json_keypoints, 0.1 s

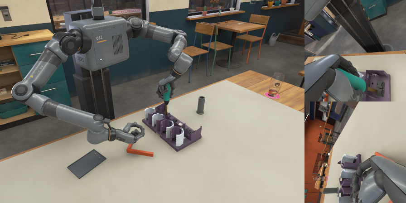R 463 -127 105, -2 100 7, 85 5 -52, 0, tips 18 39 107, 24 51 109, 6 44 68, -13 42 60. L 432 115 165, 13 -1 -99, 86 50 10, 28, tips 17 -25 123, 26 -70 124, 6 -69 124, -14 -43 56. Base. Camera 1042 -695 731, -57 64 -51, 75 66 -1
{"right": {"points": [464.9, -246.6, 96.7, 454.0, -127.5, 110.4, 471.0, -126.4, 100.0], "thumb": [17.7, 39.1, 107.0], "index": [24.3, 50.8, 108.7], "middle": [5.6, 43.7, 67.6], "ring": [-13.4, 41.5, 59.9]}, "left": {"points": [416.8, 117.1, 283.7, 452.6, 127.4, 167.2, 411.5, 103.6, 162.2], "thumb": [17.0, -25.5, 123.2], "index": [25.6, -70.2, 124.3], "middle": [5.6, -69.2, 123.8], "ring": [-13.6, -42.8, 56.3]}, "base": [0.0, 0.0, 0.000]}

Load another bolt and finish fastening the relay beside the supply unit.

{"right": {"points": [465.9, -246.6, 96.5, 454.7, -127.5, 110.1, 471.8, -126.4, 99.7], "thumb": [18.7, 41.3, 105.9], "index": [24.3, 48.3, 107.1], "middle": [5.6, 43.7, 68.1], "ring": [-13.2, 41.5, 59.8]}, "left": {"points": [417.4, 117.4, 279.6, 446.4, 124.2, 162.2, 418.4, 108.1, 158.9], "thumb": [19.3, -51.6, 114.8], "index": [26.6, -57.3, 121.3], "middle": [4.6, -57.0, 120.0], "ring": [-13.4, -42.1, 56.9]}}
